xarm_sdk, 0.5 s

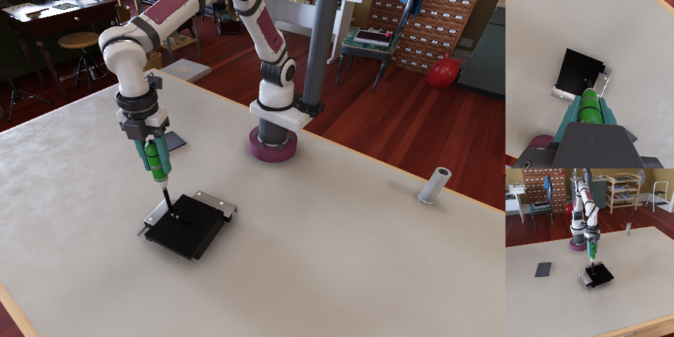R 447 -10 230, -1 1 -100, 43 -90 -1, 31. Camera 693 424 652, -59 -43 -68, -60 80 1
arm.set_servo_cartesian([446.9, -9.5, 230.2, -179.5, 0.1, 25.3])
arm.set_gripper_position(327)

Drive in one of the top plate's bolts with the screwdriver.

arm.set_servo_cartesian([445.7, -8.7, 225.7, -179.6, 0.2, 25.3])
arm.set_gripper_position(0)
